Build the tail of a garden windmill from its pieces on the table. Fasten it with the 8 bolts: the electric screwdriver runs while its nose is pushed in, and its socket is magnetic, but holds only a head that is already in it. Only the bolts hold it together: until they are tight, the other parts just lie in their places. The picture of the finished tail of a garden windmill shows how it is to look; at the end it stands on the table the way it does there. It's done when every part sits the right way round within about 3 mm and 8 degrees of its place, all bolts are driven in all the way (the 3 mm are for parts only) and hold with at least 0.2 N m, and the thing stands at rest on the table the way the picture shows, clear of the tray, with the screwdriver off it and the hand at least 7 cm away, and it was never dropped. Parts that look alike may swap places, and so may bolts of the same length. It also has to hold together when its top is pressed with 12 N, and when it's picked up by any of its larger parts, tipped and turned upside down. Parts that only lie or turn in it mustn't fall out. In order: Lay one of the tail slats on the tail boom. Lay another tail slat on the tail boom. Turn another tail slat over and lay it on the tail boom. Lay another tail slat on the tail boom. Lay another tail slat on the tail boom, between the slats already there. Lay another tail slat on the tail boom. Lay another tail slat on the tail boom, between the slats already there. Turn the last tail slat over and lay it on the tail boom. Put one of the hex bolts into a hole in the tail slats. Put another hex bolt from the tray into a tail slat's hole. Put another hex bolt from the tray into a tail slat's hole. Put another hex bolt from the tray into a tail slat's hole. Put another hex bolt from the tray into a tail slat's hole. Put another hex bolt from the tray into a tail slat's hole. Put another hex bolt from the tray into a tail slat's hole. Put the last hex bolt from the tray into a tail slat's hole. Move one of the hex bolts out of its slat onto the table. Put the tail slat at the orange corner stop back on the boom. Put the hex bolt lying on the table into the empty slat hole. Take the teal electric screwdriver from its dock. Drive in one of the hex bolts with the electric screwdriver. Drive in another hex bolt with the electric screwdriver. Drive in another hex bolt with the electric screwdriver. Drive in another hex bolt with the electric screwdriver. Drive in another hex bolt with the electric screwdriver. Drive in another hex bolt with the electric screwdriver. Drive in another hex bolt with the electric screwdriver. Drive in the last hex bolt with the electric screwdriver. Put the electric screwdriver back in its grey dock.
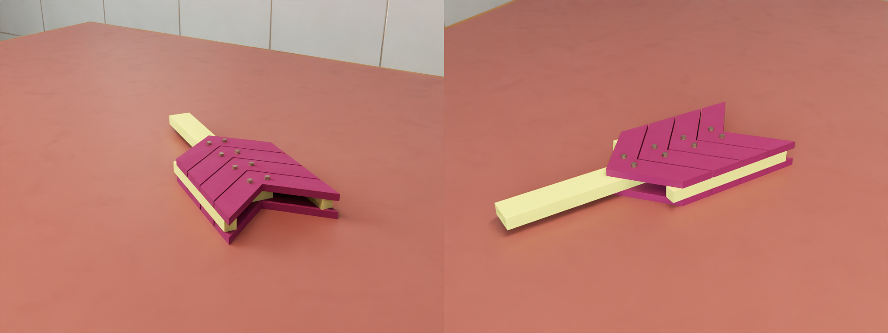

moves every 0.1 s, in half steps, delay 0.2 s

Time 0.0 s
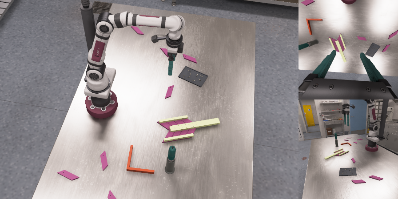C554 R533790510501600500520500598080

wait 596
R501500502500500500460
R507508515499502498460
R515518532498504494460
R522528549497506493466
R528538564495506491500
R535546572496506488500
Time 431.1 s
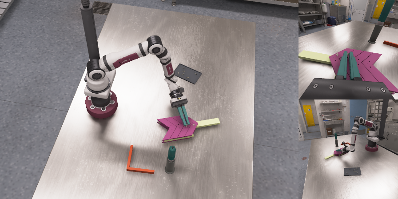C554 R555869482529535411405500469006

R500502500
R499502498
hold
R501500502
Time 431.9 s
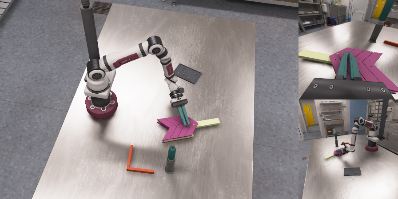C554 R555869482529535411405500469006

hold
hold
R500502500
hold
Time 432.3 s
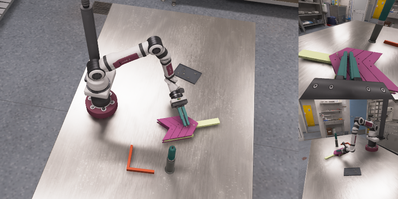C554 R555869482529535411405500469006

hold
hold
hold
hold
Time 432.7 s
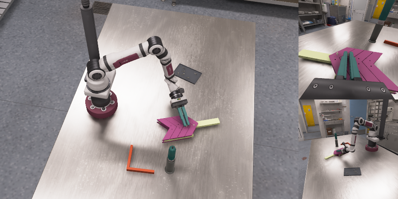C554 R555870482529535411405500469006

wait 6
R500502500
R499504498
R499504498500500500515
R499504498500500500504
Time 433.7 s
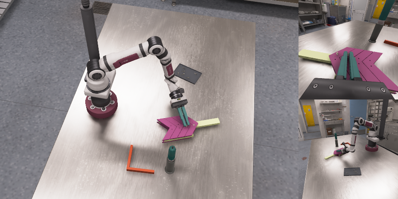C554 R555870482529535411405500469006

hold
hold
hold
hold
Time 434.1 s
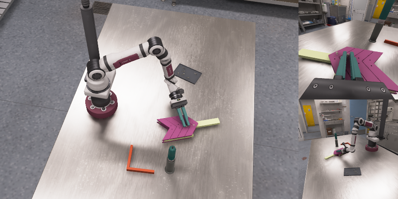C554 R555870482529535411405500469010

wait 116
R500496500
R500492503
R500486510502500503505
R503478523508498507500
R507470541515498509500
R513464561522496515500
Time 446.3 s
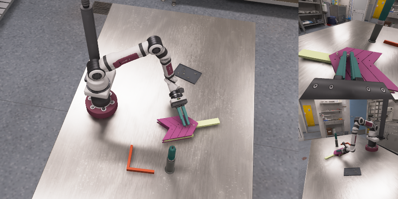C554 R555869483529536411405499469014

R518464577529494520500
R522468592533494522500
R526472600534494524500
R527478604534492524500
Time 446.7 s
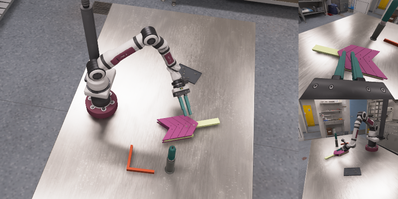C554 R557861495527552419406495465015

R527488607535490521500
R528496608536490520500
R529502610536490520500
R529508610535490518500
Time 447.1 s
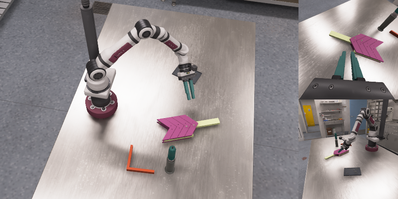C554 R562857517520574436410488458015

R529516610535488518500
R529524610537488517500
R528532608538488516500
R527536604537488514500
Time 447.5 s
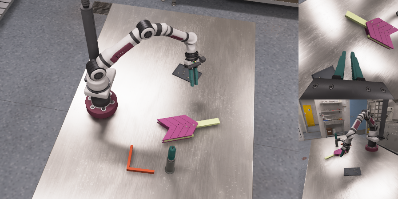C554 R568858540513590457415487449015

R525542595537488514500
R525548585536488513500
R521548571533488509500
R516542552525492506500
